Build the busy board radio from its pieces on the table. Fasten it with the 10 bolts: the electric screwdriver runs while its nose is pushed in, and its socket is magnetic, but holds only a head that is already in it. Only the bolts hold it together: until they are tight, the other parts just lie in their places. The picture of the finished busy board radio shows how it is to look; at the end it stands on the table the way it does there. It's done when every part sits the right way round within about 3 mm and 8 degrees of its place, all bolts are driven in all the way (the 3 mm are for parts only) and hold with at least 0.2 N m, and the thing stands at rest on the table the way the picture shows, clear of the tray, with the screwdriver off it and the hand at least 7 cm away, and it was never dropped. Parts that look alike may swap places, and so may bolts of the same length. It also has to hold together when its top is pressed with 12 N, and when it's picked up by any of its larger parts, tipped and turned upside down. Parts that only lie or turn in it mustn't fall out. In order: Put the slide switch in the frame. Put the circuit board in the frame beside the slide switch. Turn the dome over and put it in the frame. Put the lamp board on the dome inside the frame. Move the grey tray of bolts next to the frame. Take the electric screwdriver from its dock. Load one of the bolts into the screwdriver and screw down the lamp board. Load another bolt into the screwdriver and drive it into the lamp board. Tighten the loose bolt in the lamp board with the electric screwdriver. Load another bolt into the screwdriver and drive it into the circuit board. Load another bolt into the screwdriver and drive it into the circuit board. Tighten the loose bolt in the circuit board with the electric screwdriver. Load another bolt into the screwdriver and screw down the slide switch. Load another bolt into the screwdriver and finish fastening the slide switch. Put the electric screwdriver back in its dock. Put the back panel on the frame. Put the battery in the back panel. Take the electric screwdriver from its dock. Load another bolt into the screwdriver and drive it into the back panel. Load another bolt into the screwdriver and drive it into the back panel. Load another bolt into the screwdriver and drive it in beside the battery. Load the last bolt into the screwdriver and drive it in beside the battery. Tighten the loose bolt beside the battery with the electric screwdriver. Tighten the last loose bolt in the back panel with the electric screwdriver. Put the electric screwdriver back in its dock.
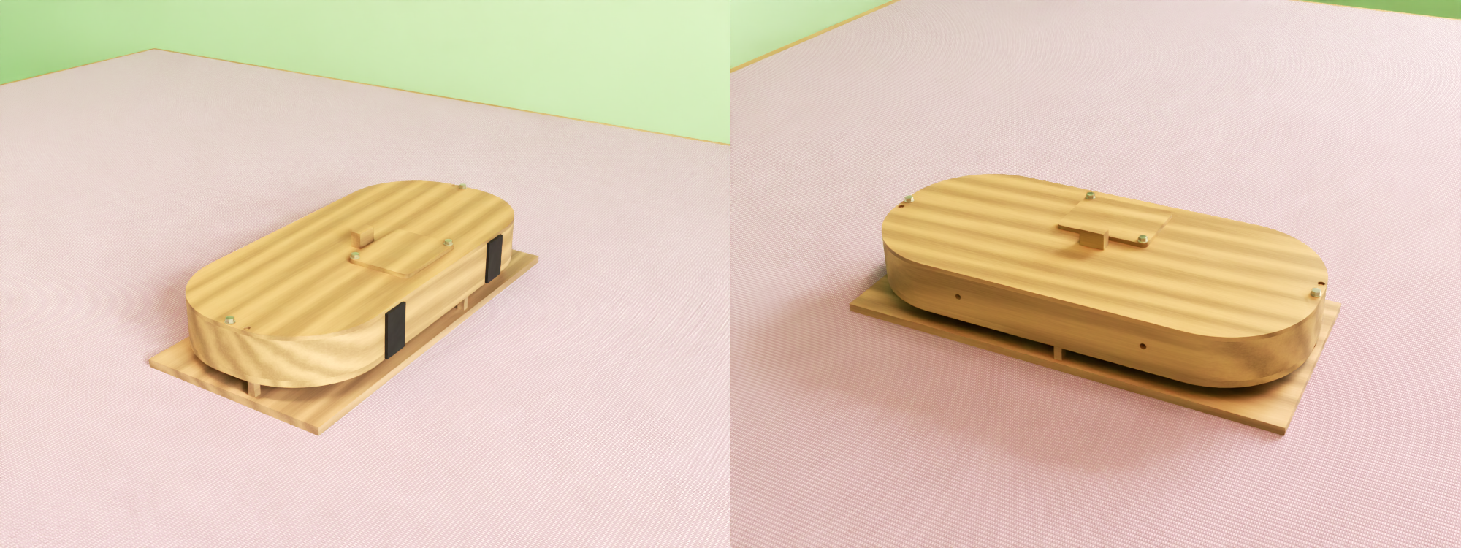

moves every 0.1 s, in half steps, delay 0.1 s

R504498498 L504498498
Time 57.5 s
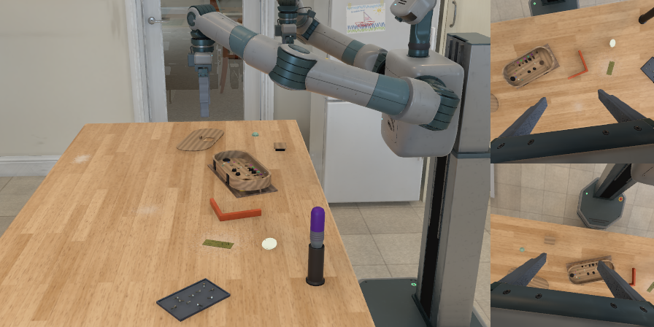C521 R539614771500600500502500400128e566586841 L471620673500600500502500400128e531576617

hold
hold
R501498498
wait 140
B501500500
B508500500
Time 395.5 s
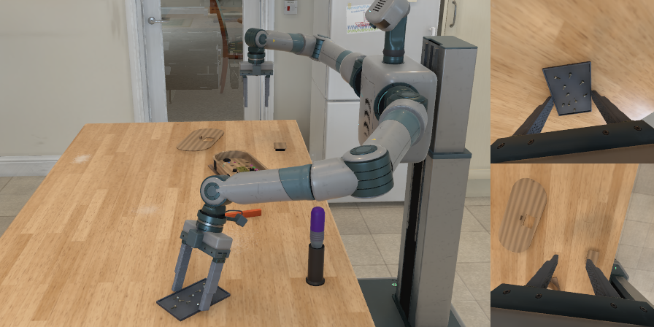C521 R513657814500600500600501502069e582608861 L465698543473593475566500425096e565617541

L503438502
L503438502
L503440502
L501444503
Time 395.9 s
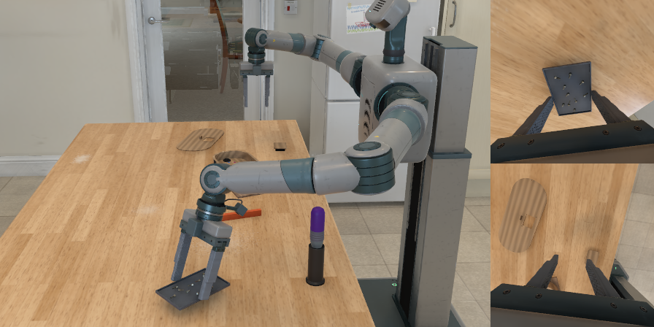C521 R513657814499600500600501502069e582608861 L465690543473593475566500425096e566614541

L501448503
L501452503
L502458501
L502466501
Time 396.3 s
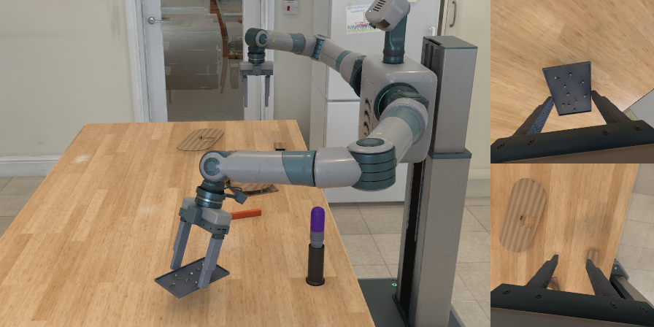C521 R513657814499600500600501502069e582608861 L465683543473593475566500425096e567612540

L503474499
hold
hold
L502490504
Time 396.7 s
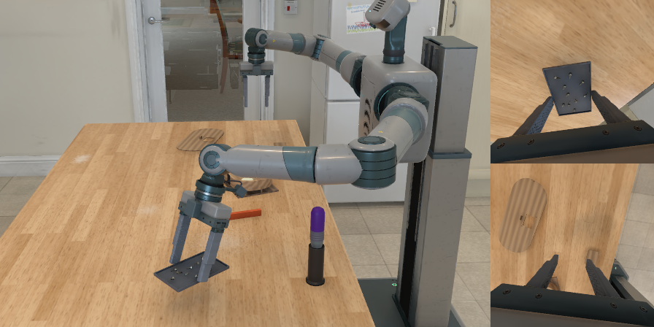C521 R513657814499600500600501502069e582608861 L465679543473593475566500425096e567611540

hold
hold
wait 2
B498496500
B494486500
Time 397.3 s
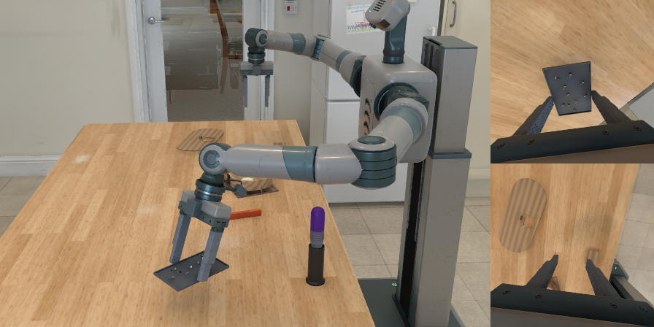C521 R513657814499600500600501502069e582608861 L465679543472593475566500425096e567611540

B489473501
B483460501
B479451501
B477446500
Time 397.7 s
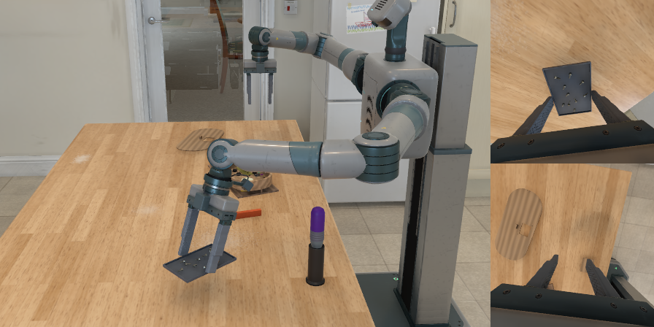C521 R518657827500600500600500502069e587608872 L470679556473593476566500425096e572611551

B477445501
B478449501
B481456501
B486466500
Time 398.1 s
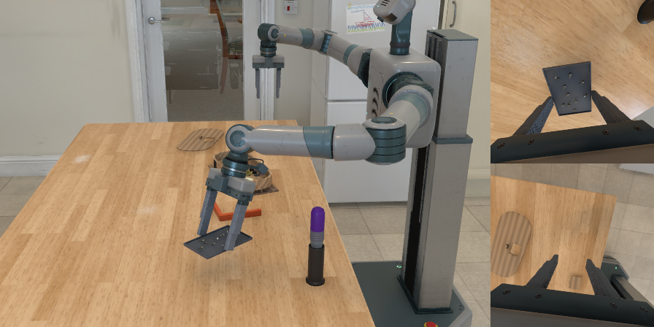C521 R527657850499600499600501502069e595608895 L480679579473593475567500425096e581611574

B491478500
B496491500
hold
hold
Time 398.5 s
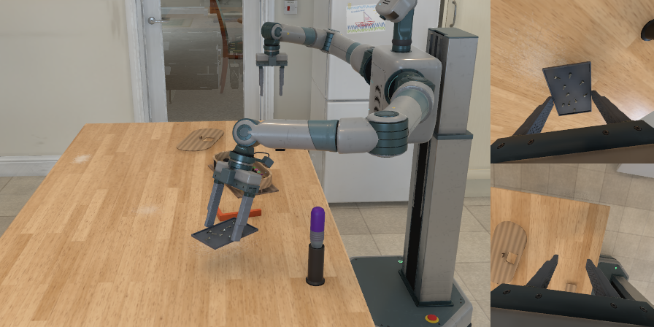C521 R530657858499600499600501502069e599608905 L483678587473593475567500425096e585611584

hold
hold
hold
hold
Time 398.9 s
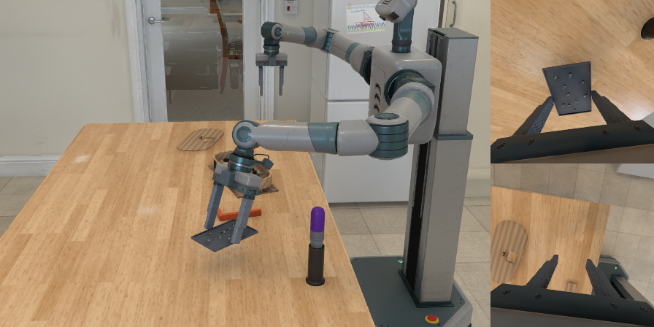C521 R530657857499600500600501502069e599608905 L483679586473593475567500425096e585611584

hold
hold
hold
hold
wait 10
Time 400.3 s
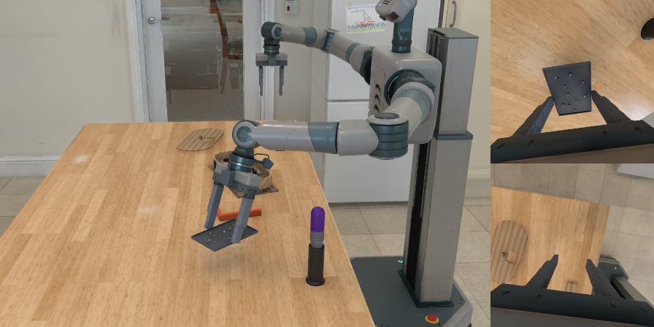C521 R530657857499600500600501502069e599608905 L483679586473593475567500425096e585611584

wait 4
L505490507500502500500
L508488518500504500500
L512484532499510497500
L515478546500514496500
L519474559501520494500
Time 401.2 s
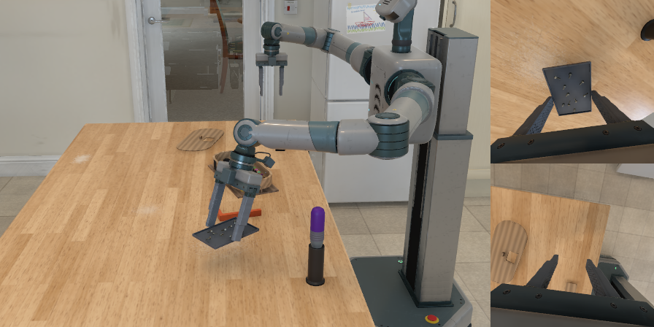C521 R530657857499600500600501502069e599608905 L484678589472593476564499423096e586611584

L523470573500524491500
L528468588500530491500
L531466598501534489500
L534464607501536489500
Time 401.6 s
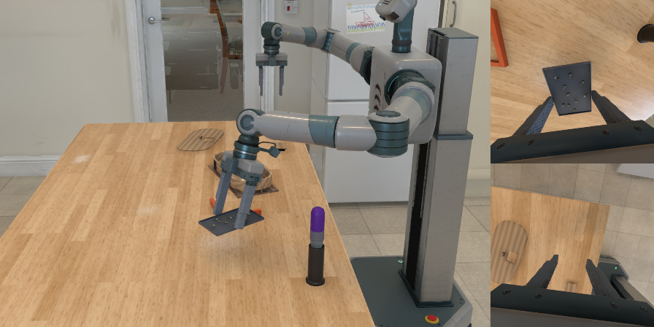C521 R530657857499600500600501502069e599608905 L488675601474594480553497415096e585610584

L533464608501538489500
L533466611501538489500e477482512
L532468613501538489500
L534470614503540490500
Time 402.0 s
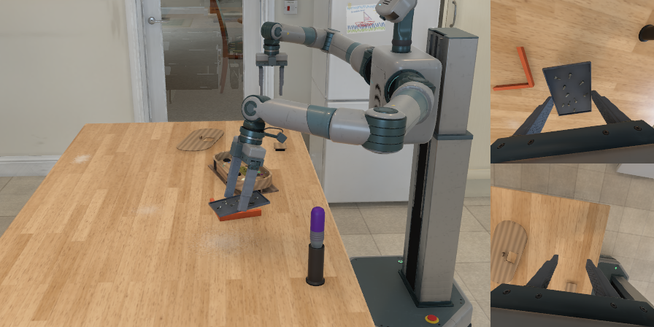C521 R530657858499600500600501502069e599608905 L493670619476596486533495406096e583608585

L535472617502540492500
L538478616502540492500
L539480614502540492500e465484521
L540482612504540493500
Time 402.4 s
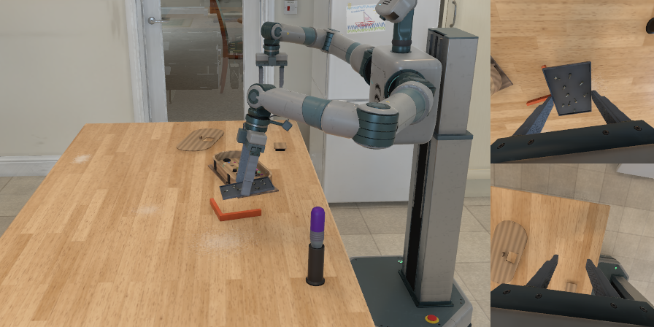C521 R530657858499600500600501502069e599608905 L498667637478597492511495401096e579606587

L538484611504540493500
L539484614504540493500
L539484614504540493500
L536486615505542496500e450486536
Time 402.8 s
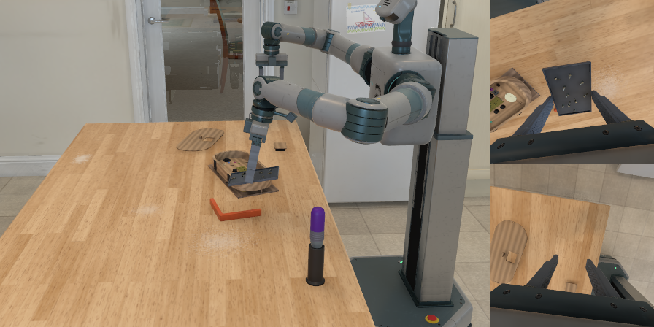C521 R530657858499600500600501502069e599609905 L504666656481598499488497401096e573604591

L536488615505542496500
L537490613504542498500
L539492614505540496500
L536494615505540499500e442492550
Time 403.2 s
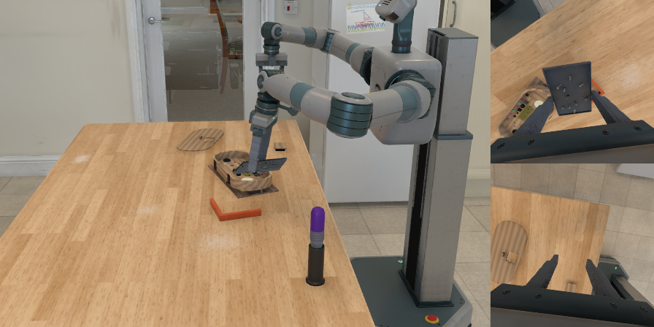C521 R530657858499600500600501502069e599609905 L509665675484599505465499406096e565602597

L535494617505540499500
L535496617507540499500
L538500616507540499500
L540502612507540499500e442502561
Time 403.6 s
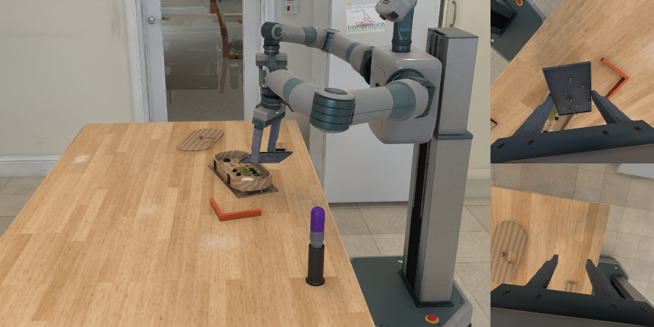C521 R530657858500600500600501502069e599608905 L515665694486598512444502417096e555601605

L541502611506542501500
L539502610508540502500
L538504611508540502500e445506572
L538506611508540502500
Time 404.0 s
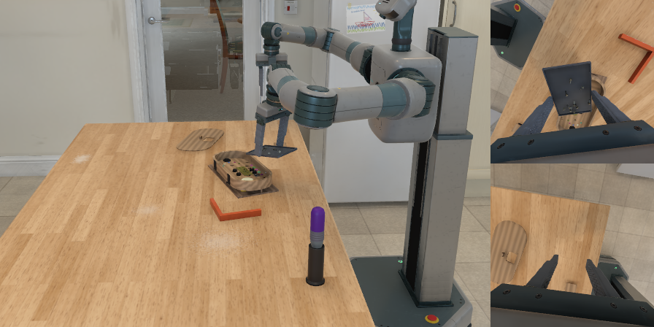C521 R530657858500600499600501502069e599608905 L521667712489598518427505432096e546602615

L538506611507540504500
L536508610509540505500e449514581
Re494504499 L535510612509540505500
L533512611509540505500e455518587
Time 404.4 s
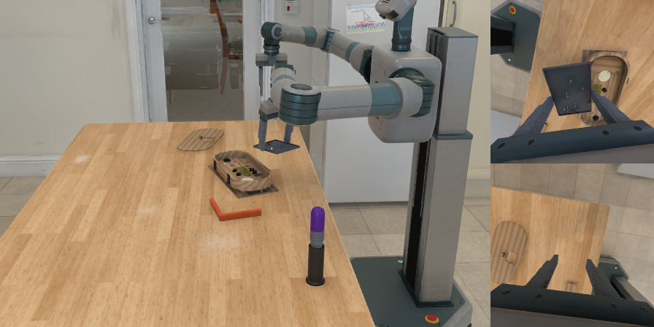C521 R530657858500600499600501502069e599608905 L526669731492597524413505451096e537604628

L533516608509538505500
L531516607509538508500
L530520605509536508500
L531522598509534508500e471530583
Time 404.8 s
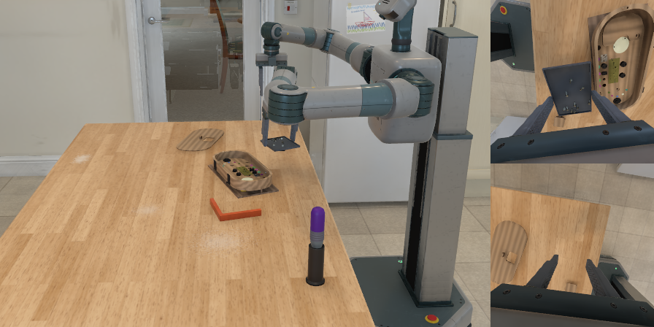C521 R530657858499600499600501502069e599608905 L531673750495595530404504472096e530608642

L533524592509532505500
L528528580509528505500
L524532567507524504500
L516536548504518505500
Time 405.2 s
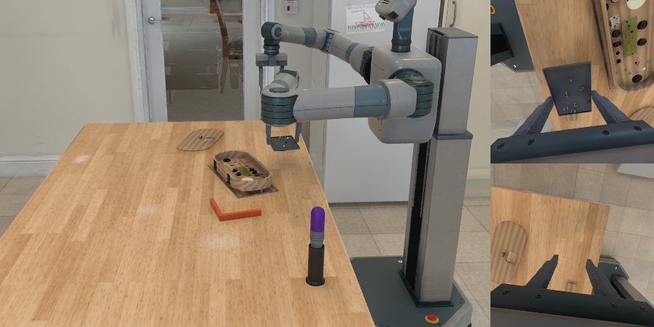C521 R530657858499600499600501502069e599609905 L536678765498593535401502490096e526613656

L513540533502512504500
L510540519503508502500e498530520
L507542508502504501500
L504542500
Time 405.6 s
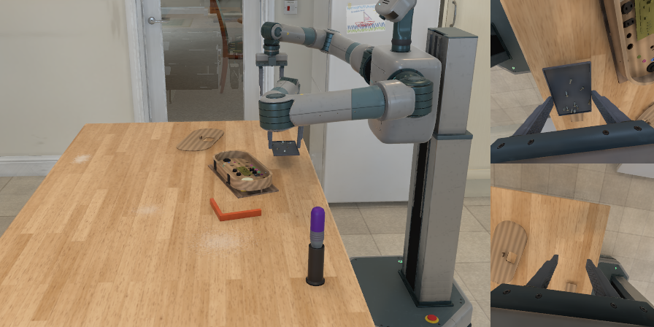C521 R530657858499600499600501502069e599609905 L538686771499593537400500497096e524619662

L504540498
L505536496
L502530497
L502524497
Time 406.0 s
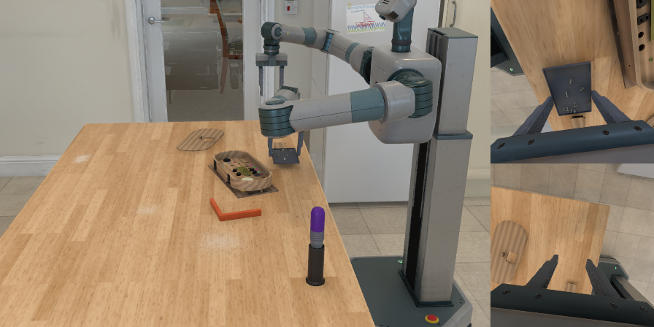C521 R530657858499600499600501502069e599609905 L538693771499593537400500497096e525624662

L501518498
L501508498
hold
hold
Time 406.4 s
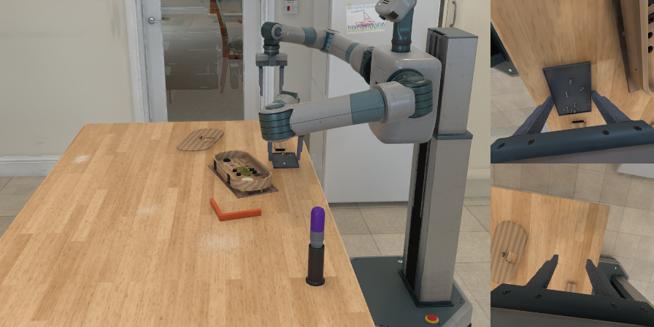C521 R530657858499600499600501502069e599609905 L538697771499593537400500497096e525627662

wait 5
L502494497
L502498497
L501500498
L501500498
L501498498
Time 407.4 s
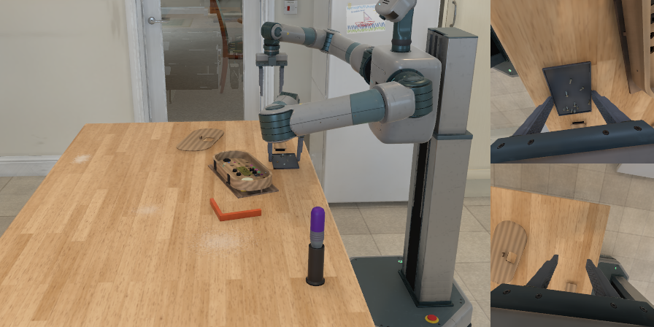C521 R530657858499600499600501502069e599609905 L538698771499593537400500497096e525628662

L503498499
hold
L504498498
L502498497
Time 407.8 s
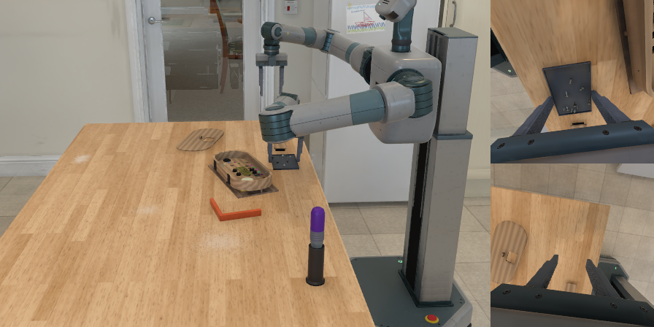C521 R530657858499600499600501502069e599609905 L538699771499593537400500497096e525628663

L502492497
hold
hold
hold
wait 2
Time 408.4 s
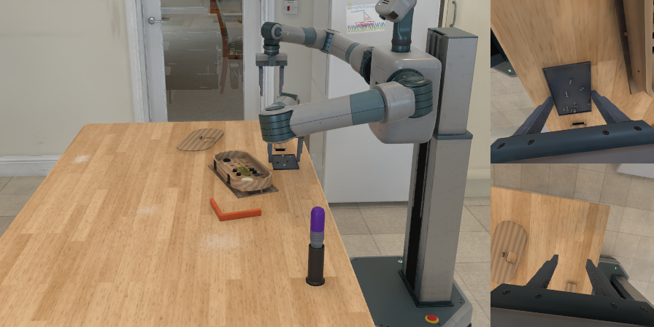C521 R530657858499600499600501502069e599609905 L538699771499593537400500497096e525628663

L503498499500500500520
hold
hold
hold
hold
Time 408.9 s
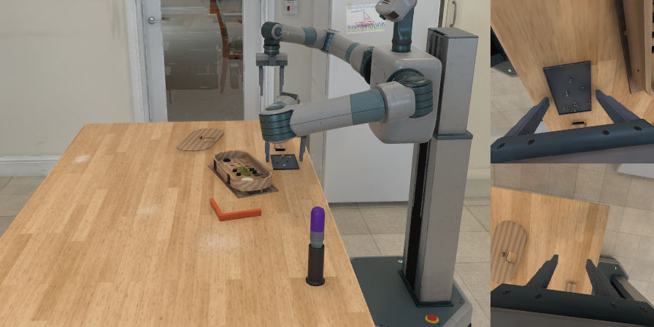C521 R530657858499600499600501502069e599609905 L538698771499593537400500497116e525628663

hold
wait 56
L501496498
L501490498
L501482498502500501508
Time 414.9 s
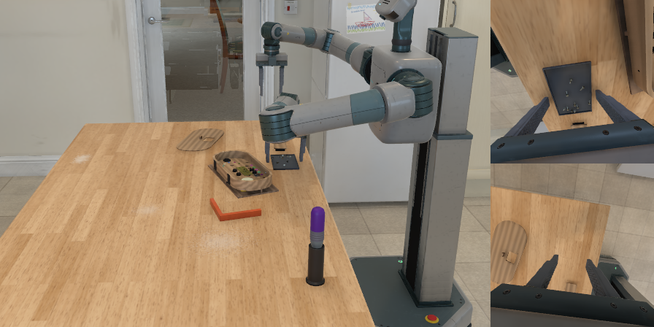C521 R530657858499600499600501502069e599609905 L538698771499593537400500497116e525628663

L503466495
L502454488500498500500
L503442470499492497503
L502436448497486494500
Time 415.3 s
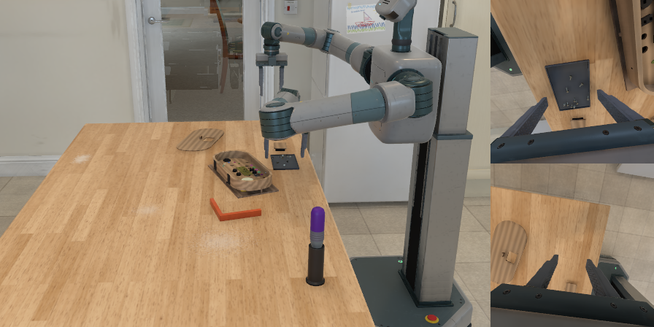C521 R530657858499600499600501502069e599609905 L538693770499593537400500497127e525626662

L503434421496480491496
L504434401494474490493
L505436386494470490500
L505438378493468489497
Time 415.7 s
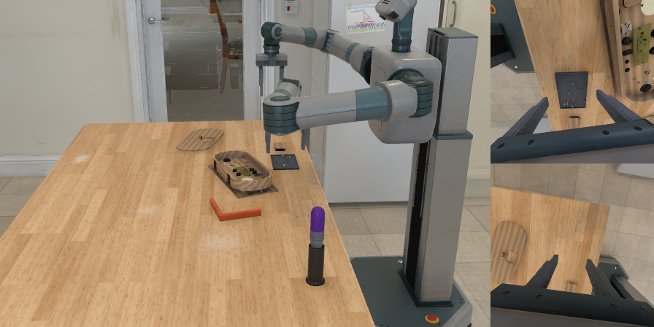C521 R530657858499600499600501502069e599609905 L538683758499594535401505485120e527618652

L503438373494466487500
L503440370494464487497e556450385
L502442368494464487500
L503446366493464489496
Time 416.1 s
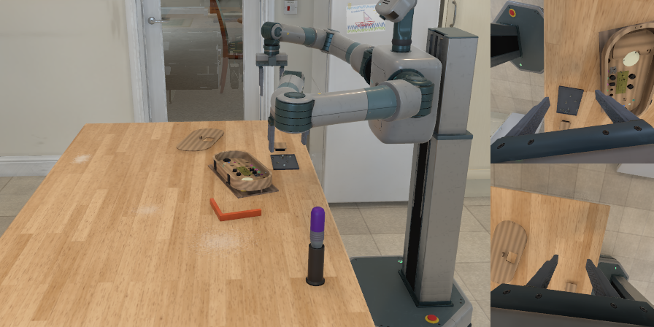C521 R530657858499600499600501502069e599609905 L538673737498595532407510466114e534611633

L505448367491464488500
L505450367491464488497
L505450367491464488500e589470401
Re496500500 L506454365493462489496
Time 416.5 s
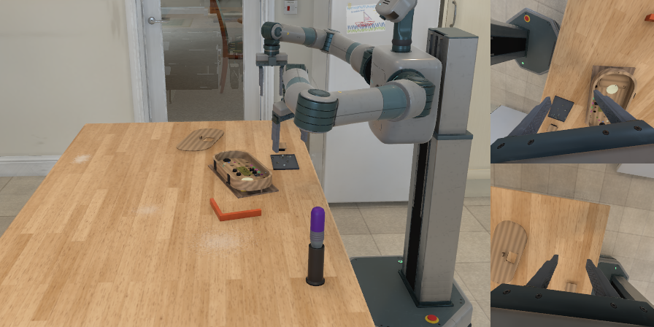C521 R530657858499600499600501502069e599609905 L538664716498596528416514447107e546605615

L507456366493462489500
L508460364493462489497
L508464364493462489500
L509464363492462491496
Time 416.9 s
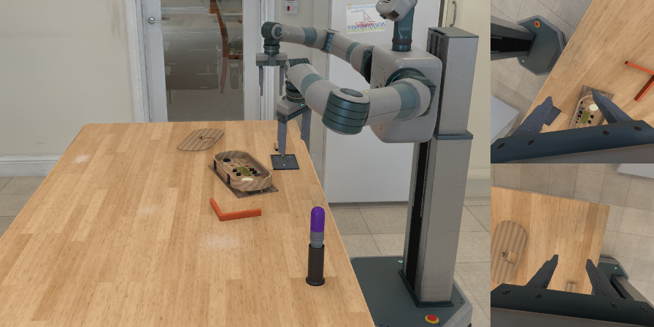C521 R530657858499600499600501502069e599609905 L539657694498597524431516430100e563600599

L509462363492460491500
L511464359492460491497
L507466359492460491500
L503468357492460493496e601506456
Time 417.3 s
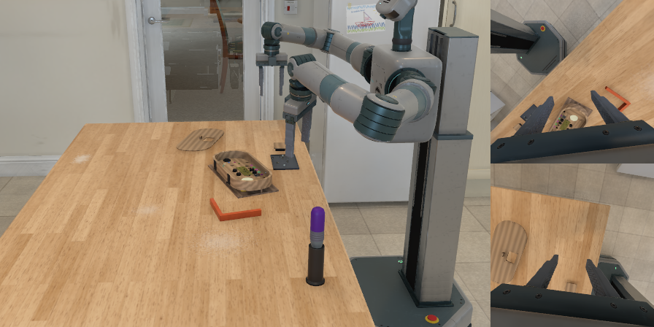C521 R530657858499600499600501502069e599609905 L540651672499598520449517416093e581601587

L503472357492460493500
L505474358491460492497
L507474359491460492500
L507476359491460492496
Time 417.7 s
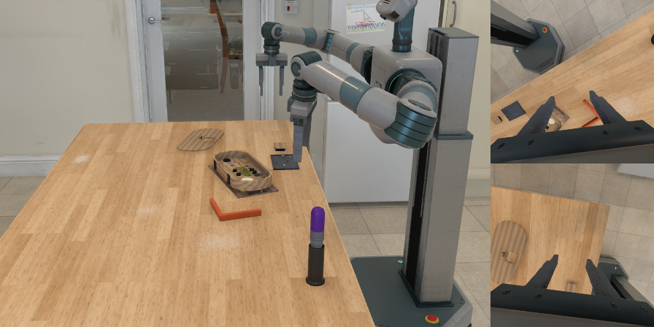C521 R530657858499600499600501502069e599609905 L541647648499599516470515406086e597603580

L506480356491460495500
L503482354491460495497
L503486354491460495500
L503486354491460495496
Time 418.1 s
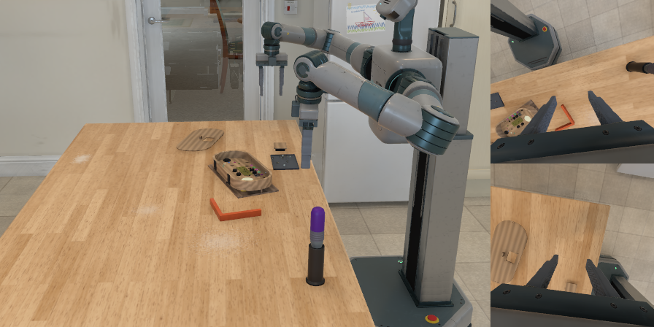C521 R530657858499600499600501502069e599609905 L541643625499599512492512401079e609606576

L502486356489458496500
L502484356489458496496
L504486360490458497500
L506490361490460497497
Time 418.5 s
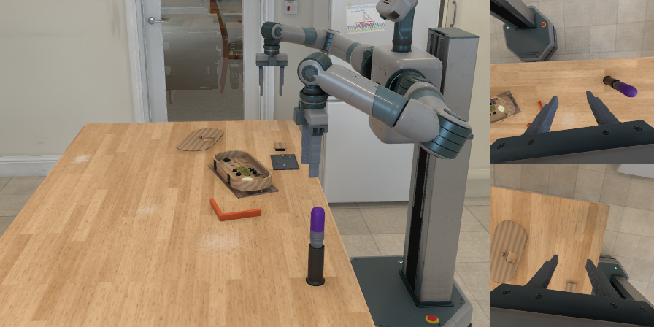C521 R530657858499600499600501502069e599609905 L541641602499600508516508402071e616608575

L504496360489460499500
L503500361489460499496
L501504369489462499500
L499504384491466500500
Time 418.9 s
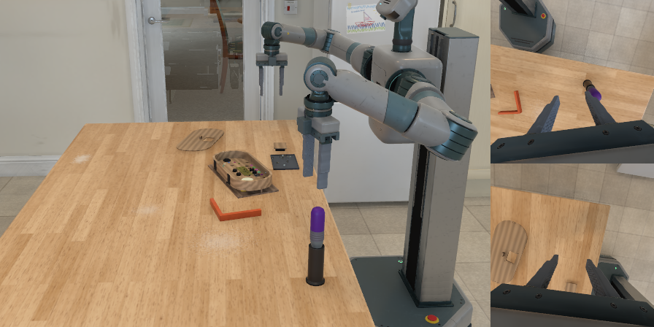C521 R530657858499600500600501502069e599609905 L542641579499600504538504407064e619609575

L499504409494474499500
L499502437494482499500
L501500466496490500500
hold
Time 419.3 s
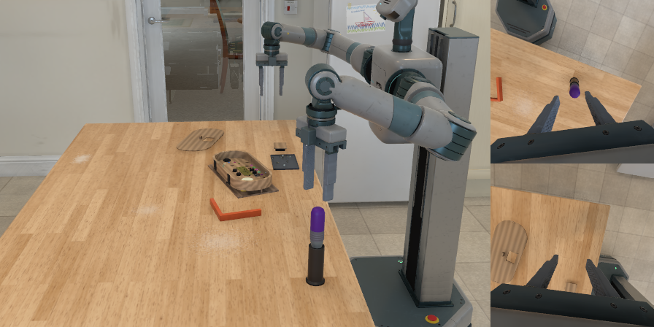C521 R530657857499600500600501502069e599609905 L541642565500600501551501414064e619609575

L500498496
hold
hold
hold
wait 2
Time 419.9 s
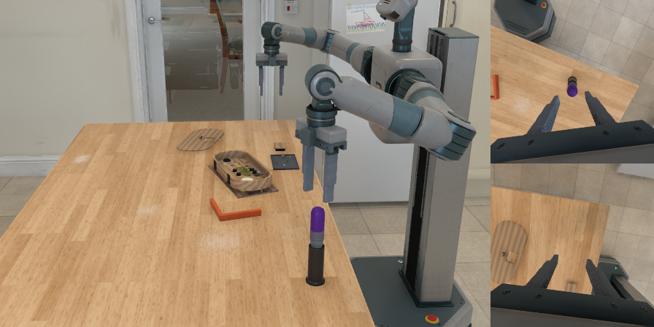C521 R530657858499600500600501502069e599609905 L541642564500600500552500414064e619609575

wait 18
L503504502
L503512502500500500497
L506528501500500500507
L506542501
L507558499
